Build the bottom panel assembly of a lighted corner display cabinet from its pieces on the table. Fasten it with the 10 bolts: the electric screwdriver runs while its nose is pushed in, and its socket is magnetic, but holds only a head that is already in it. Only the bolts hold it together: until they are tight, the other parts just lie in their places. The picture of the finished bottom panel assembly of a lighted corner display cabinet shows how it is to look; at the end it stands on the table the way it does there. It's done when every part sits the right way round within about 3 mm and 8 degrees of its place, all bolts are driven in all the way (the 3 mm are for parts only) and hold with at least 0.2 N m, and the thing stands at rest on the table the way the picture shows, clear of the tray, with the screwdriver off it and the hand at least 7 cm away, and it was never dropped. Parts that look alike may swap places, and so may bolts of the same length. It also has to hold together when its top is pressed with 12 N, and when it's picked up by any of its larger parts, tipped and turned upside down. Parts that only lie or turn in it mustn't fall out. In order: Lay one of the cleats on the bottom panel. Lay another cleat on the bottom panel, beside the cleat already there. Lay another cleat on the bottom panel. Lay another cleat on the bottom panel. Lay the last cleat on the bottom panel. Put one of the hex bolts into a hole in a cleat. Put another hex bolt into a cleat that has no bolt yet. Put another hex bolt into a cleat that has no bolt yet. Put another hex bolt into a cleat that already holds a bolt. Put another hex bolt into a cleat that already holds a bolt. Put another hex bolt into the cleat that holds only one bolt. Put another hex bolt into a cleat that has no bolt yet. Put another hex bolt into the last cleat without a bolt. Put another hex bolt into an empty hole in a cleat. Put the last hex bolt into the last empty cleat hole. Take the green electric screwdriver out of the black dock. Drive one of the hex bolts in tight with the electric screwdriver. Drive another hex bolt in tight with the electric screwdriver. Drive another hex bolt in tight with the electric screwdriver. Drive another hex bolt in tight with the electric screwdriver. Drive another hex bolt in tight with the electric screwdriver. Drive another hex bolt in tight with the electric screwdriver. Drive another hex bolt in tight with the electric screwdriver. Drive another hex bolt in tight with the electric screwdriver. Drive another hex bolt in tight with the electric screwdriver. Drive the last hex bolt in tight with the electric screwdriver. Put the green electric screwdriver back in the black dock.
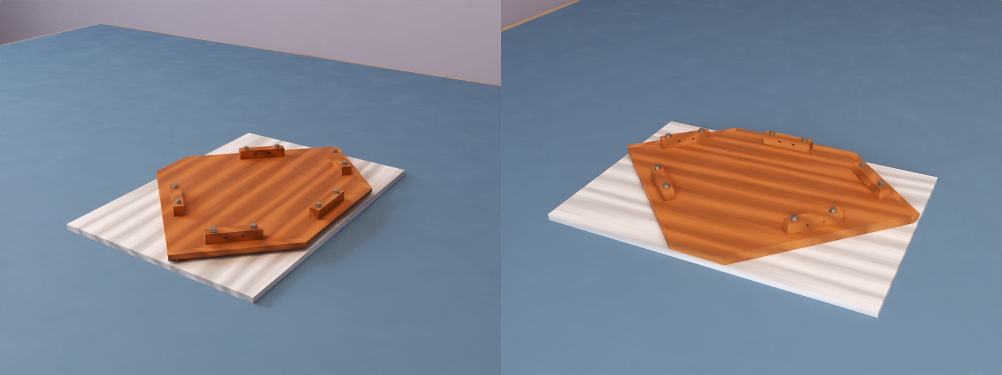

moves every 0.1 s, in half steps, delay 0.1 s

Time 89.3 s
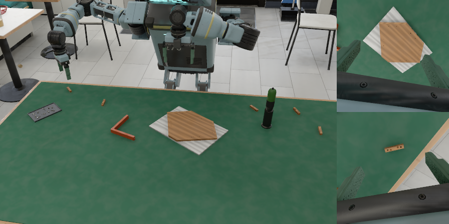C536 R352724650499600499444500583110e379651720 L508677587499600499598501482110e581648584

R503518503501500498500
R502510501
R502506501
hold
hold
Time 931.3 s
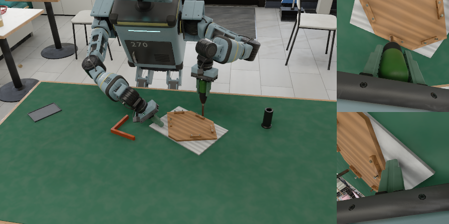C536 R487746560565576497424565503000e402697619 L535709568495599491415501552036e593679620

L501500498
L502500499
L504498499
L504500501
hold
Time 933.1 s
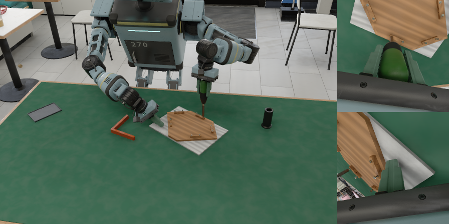C536 R487746560565576497424565503000e402697619 L535709568495600491415501552036e592683620

hold
hold
hold
hold
hold
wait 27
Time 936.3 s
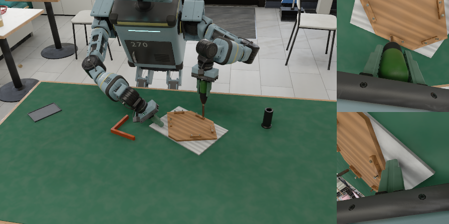C536 R487746560565576497424565503000e402697619 L535709568495600491415501552036e592683620

hold
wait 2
L499500502
L498498501
hold
L499500498
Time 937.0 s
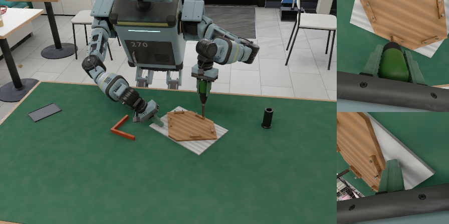C536 R487746560565576497424565503000e402697619 L535709568496599491415501552036e592683620

L499500496
L501500496
L502498499
hold
L502498501
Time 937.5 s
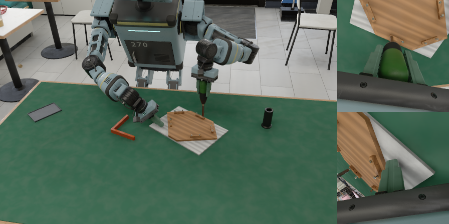C536 R487746560565576497424565503000e402697619 L535710568495600491415501552036e592683619

L502500501
L500500500
hold
L498500499
hold
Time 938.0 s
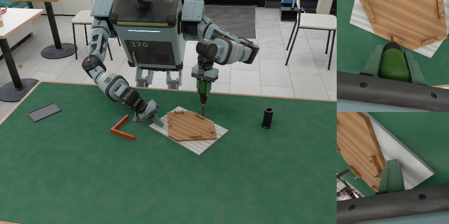C536 R487746560565576497424565503000e402697619 L535710568495599491415501552036e592683620

L501500498
hold
hold
hold
hold
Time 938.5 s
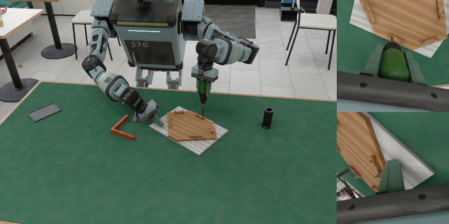C536 R487746560565576497424565503000e402697619 L535710568495600491415501552036e592683619

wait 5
Le494518498
hold
L500498500
hold
hold
hold
hold
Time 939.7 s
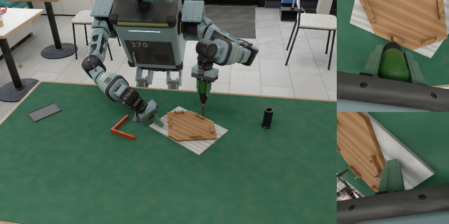C536 R487746560565576497424565503000e402697619 L535710568495599491415501552036e591685619

hold
hold
hold
hold
hold
hold
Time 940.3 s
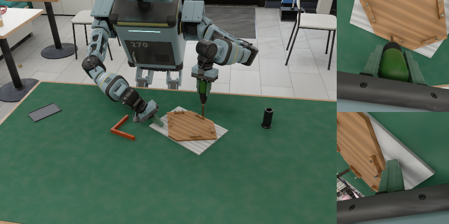C536 R487746560565576497424565503000e402697619 L535710568495600491415501552036e591685619

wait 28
L500500500e503492503
L500502500
L501504498e507488504
L501508498
L502508499e507490504
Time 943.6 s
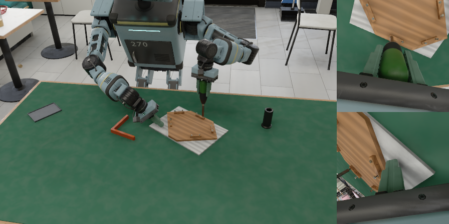C536 R487746560565576497424565503000e402697620 L535710568495599491415501552036e592683620

L501510498
L501510498e507492504
hold
L500508500
hold
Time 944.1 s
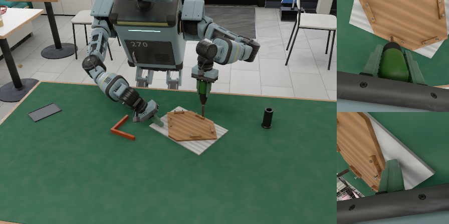C536 R487746560565576497424565503000e402697620 L535710568495599491415500552036e593681620

L501510498
hold
hold
hold
hold
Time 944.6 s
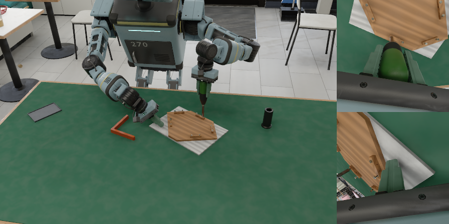C536 R487746560565576497424565503000e402697620 L535711568495599491415501552036e593681620

hold
hold
hold
hold
L501510498
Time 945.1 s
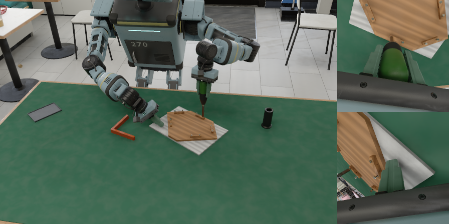C536 R487746560565576497424565503000e402697620 L535711568495600491415501552036e593681620

hold
hold
L500508500
hold
hold
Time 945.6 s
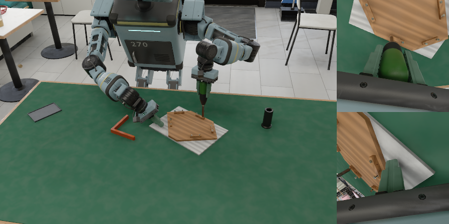C536 R487746560565576497424565503000e402697620 L535711568495599491415501552036e593681620

L501510498
hold
hold
hold
L501510498
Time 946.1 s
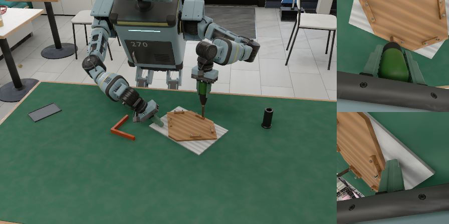C536 R487746560565576497424565503000e402697620 L535711568495599491415501552036e593681620

hold
hold
hold
hold
hold
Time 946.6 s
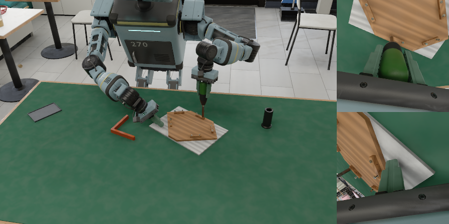C536 R487746560565576497424565503000e402697620 L535711568495600491415501552036e593681620

hold
hold
L501510498
hold
hold
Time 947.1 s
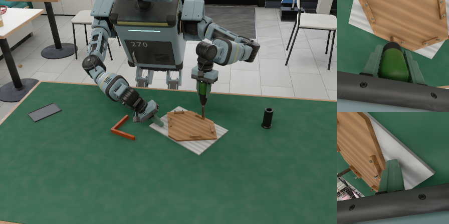C536 R487746560565576497424565503000e402697620 L535712568495600491415501552036e593681620

hold
L501510498
hold
hold
hold
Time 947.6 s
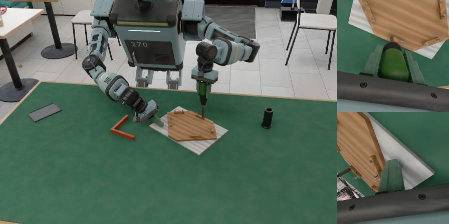C536 R487746560565576497424565503000e402697620 L535712568495600491415501552036e593681620

hold
hold
hold
hold
L500508500
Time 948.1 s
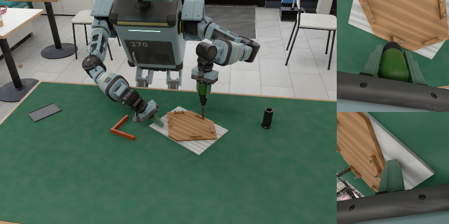C536 R487746560565576497424565503000e402697620 L535712568495600491415500552036e593681620

hold
hold
hold
hold
hold
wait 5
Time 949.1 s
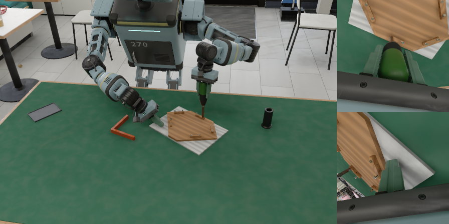C536 R487746560565576497424565503000e402697620 L535712568495599491415501552036e593681620

hold
hold
hold
hold
hold
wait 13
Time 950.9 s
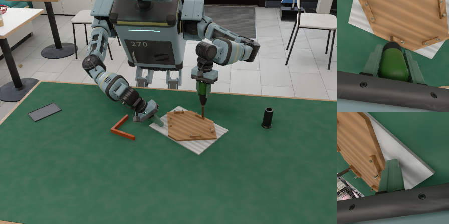C536 R487746560565576497424565503000e402697620 L535712568495599491415501552036e593681620

hold
hold
hold
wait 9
L501504498500498500500
L501500498500496500500
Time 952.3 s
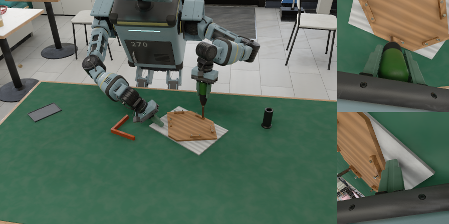C536 R487746560565576497424565503000e402697620 L535712568495599491415501552036e593681620

L501498498500496500500
L500496500500496500500
L500494500
L501490498
L501484498
